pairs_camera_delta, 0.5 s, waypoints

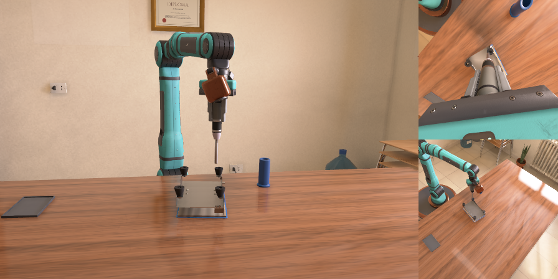R 25 -71 1120, -2 98 20, 96 7 -26, 30. Base. Camera 418, 2 -98 -21

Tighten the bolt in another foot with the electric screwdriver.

position x=-96 y=-9 z=-4 rotation rx=+0.1 ry=+0.1 rz=+0.0 grip=-10 | base forward=+0 left=+0 turn_left=+0.0
